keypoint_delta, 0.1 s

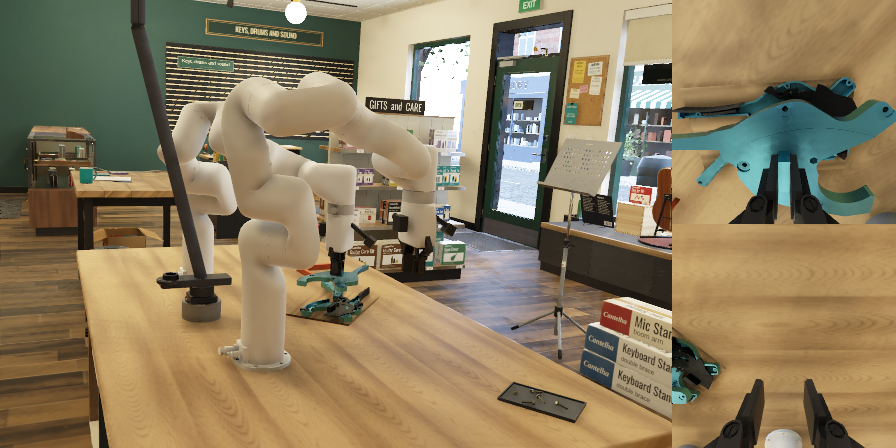R 203 332 1432, 0 100 0, 41 0 -91, 40. L 26 408 1683, 0 100 0, -39 0 -92, 10. Camera 1293, 1 17 99, 100 -6 0

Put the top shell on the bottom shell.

R500500500500500500500500500 L512527486504500508494500491
